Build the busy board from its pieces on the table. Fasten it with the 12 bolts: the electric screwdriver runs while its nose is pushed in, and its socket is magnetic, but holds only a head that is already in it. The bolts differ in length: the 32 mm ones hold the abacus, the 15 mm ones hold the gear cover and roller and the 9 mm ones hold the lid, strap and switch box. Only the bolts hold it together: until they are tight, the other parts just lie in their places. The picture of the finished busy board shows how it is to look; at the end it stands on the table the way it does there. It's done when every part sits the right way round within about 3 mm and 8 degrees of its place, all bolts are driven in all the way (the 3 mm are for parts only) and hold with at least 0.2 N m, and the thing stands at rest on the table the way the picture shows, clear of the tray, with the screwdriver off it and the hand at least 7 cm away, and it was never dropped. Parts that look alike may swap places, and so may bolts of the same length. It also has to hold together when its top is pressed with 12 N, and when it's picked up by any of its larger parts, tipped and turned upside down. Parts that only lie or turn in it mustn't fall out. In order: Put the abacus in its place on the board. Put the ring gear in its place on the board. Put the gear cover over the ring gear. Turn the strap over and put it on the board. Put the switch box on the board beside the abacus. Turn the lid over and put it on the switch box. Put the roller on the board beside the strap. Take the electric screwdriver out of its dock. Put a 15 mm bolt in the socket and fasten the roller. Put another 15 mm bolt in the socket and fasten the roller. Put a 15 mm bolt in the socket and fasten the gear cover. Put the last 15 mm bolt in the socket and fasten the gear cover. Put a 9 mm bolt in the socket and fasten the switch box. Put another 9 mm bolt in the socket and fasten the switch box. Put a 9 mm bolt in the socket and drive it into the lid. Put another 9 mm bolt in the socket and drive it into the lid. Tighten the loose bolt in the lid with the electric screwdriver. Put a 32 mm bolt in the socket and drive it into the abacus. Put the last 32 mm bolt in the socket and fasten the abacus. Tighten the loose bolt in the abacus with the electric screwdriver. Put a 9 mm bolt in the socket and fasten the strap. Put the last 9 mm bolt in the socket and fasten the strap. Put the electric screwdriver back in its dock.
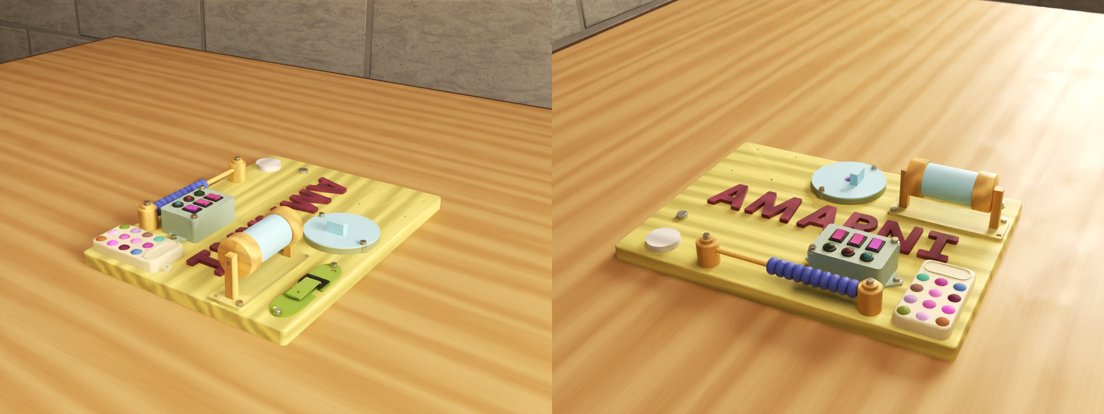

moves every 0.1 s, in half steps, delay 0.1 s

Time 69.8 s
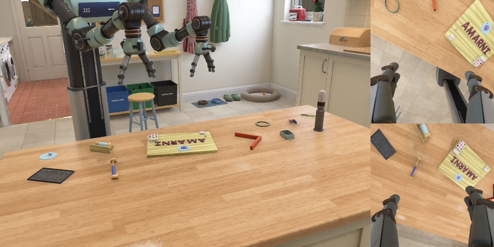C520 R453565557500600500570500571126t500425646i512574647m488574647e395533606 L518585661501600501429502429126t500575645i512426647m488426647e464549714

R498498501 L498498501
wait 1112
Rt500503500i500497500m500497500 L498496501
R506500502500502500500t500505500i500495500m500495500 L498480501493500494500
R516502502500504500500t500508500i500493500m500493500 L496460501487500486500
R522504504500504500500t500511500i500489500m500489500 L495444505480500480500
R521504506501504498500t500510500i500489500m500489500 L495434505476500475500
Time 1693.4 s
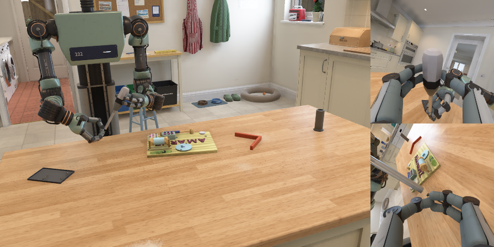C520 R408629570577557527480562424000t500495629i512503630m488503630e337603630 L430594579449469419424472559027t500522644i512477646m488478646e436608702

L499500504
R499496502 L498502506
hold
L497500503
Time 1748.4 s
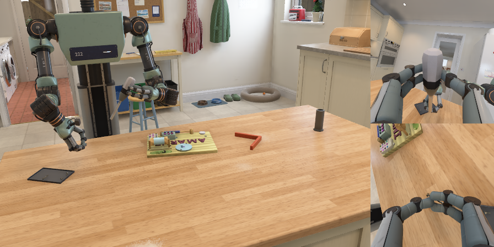C520 R392637560550582527489537408000t500495628i512504629m488504630e337599620 L437584581430466437440481578027t500522644i512477646m488478646e454606693

R569472543531534463500
R557474536525528469500t500502499i500498499m500498499
R538480527518520478500t500503499
R523486516512512487500
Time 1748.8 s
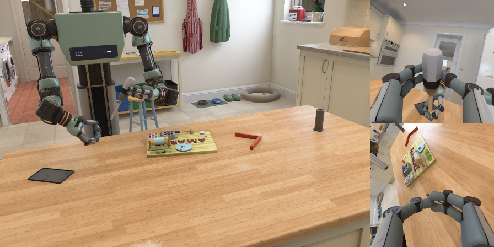C520 R406631568574561528480559422000t500495628i512504629m488504630e337602627 L437584581430466437440481578027t500522644i512477646m488478646e454606693

R509494506
hold
hold
Rm500497499
hold
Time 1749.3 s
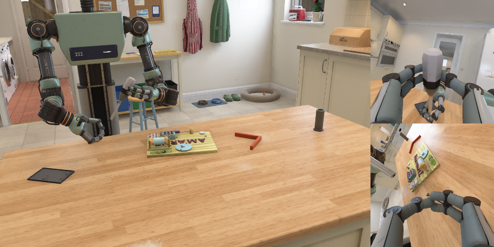C520 R408630569577558527480562424000t500495628i512504630m488504630e337603629 L437584581430466437440481578027t500522644i512477646m488478646e454606693

Ri500497499
hold
hold
Rt500503498
hold
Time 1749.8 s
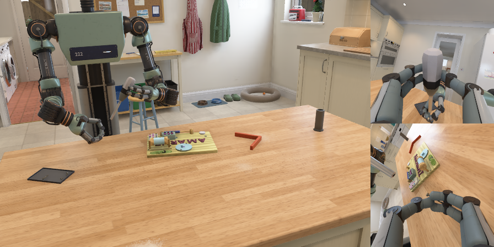C520 R408630569577558527480562424000t500495629i512504630m488504630e337603629 L437584581430466437440481578027t500522644i512477646m488478646e454606693

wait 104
L498498501
L494512498495502503500
L490526497492504506500
L485538494490506508500
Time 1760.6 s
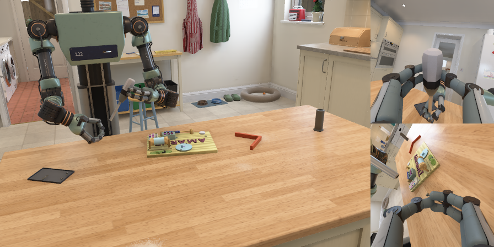C520 R408630569577558527480562424000t500495629i512504630m488504630e337603629 L436586580430463439441482579027t500522644i512477646m488478646e453607692

L483544493490508508500
L483536493493506504500
L485524496496502501500
L490510499
